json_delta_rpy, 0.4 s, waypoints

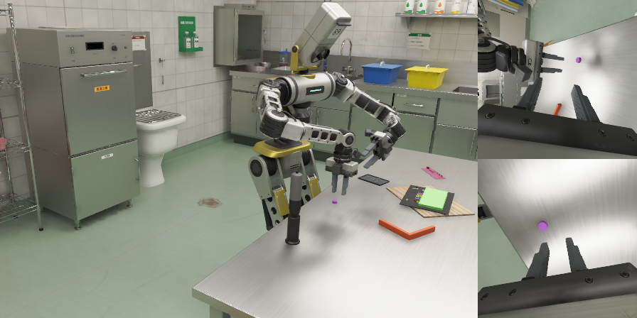R 392 -159 827, 1 -1 -100, 99 15 1, 30. L 393 1 919, -5 -89 -46, 0 46 -89, 52. Base. Camera 1276 -1446 1443, -72 63 -31, 65 76 2

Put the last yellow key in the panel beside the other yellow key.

{"right": {"position": {"x": -28.4, "y": 19.2, "z": -18.0}, "rotation": {"roll": 0.5, "pitch": 0.3, "yaw": -9.7}}, "left": {"position": {"x": 6.0, "y": 34.5, "z": 32.0}, "rotation": {"roll": -21.4, "pitch": 16.5, "yaw": 3.1}, "grip": 0.36}}
